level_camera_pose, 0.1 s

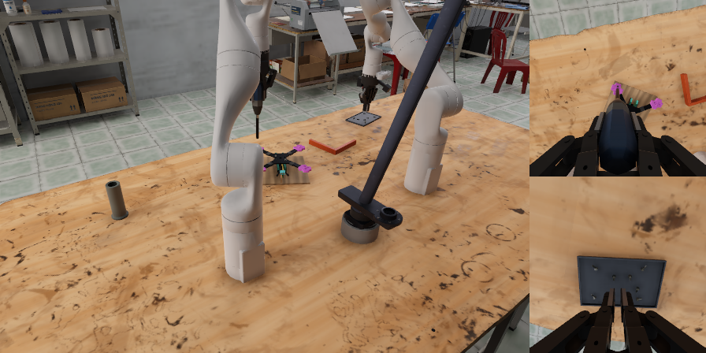R 452 611 1617, -1 100 -1, -67 -1 -74, 8. L -26 424 1238, -1 100 0, 92 1 40, 34. Camera 1433, 0 52 86, 100 0 0
R613653654499600499433499426008 L494606559499600500592501540034

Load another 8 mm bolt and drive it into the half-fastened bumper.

R614655655500600500429500430009 L494606559499600500592501540024
